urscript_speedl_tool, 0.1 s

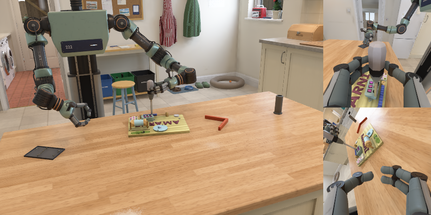R -369 512 1295, 77 57 28, -19 63 -75, 14, tips 0 -16 129, 12 15 131, -12 15 131. L -71 431 1489, -92 20 -33, -34 1 94, 27, tips 0 22 144, 12 -23 146, -12 -22 146. Base. Camera 617, -1 34 94, 100 4 0

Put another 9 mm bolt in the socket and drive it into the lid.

speedl(in_tool([0.000, 0.000, 0.000, 0.00, 0.00, 0.00]), a=5) # right
rq_move(227) # right
set_thumb([0.000, 0.000, 0.000]) # right
set_index([0.000, 0.000, 0.000]) # right
set_middle([0.000, 0.000, 0.000]) # right
speedl(in_tool([0.006, 0.005, -0.005, 0.18, -0.03, -0.03]), a=5) # left
rq_move(230) # left
set_thumb([0.000, 0.000, 0.000]) # left
set_index([0.000, 0.000, 0.000]) # left
set_middle([0.000, 0.000, 0.000]) # left
set_base([0.000, 0.000, 0.00])
